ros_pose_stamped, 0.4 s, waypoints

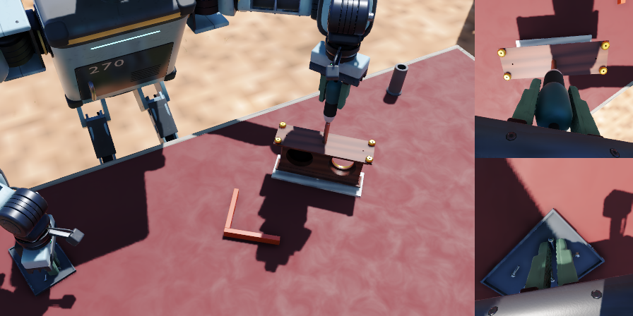R 513 -324 775, 0 0 -100, 95 -31 0, 9. L 539 351 1028, 1 1 -100, -86 -51 -1, 34. Base. Camera 1166 -195 1727, -60 30 -74, 44 90 0
right_pose: {position: {x: 0.5131, y: -0.3242, z: 0.7752}, orientation: {x: -0.809, y: -0.588, z: 0.001, w: 0.001}}
right_gripper: {position: 0.0088}
left_pose: {position: {x: 0.5392, y: 0.3512, z: 1.0285}, orientation: {x: -0.868, y: 0.497, z: -0.003, w: 0.005}}
left_gripper: {position: 0.0340}
base: {forward: 0.0000, left: 0.0000, turn_left: 0.000}

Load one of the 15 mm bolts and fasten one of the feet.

right_pose: {position: {x: 0.5136, y: -0.3241, z: 0.7750}, orientation: {x: -0.809, y: -0.588, z: 0.002, w: 0.001}}
right_gripper: {position: 0.0026}
left_pose: {position: {x: 0.5399, y: 0.3517, z: 1.0232}, orientation: {x: -0.865, y: 0.501, z: -0.002, w: 0.003}}
left_gripper: {position: 0.0000}
base: {forward: 0.0000, left: -0.0003, turn_left: 0.000}
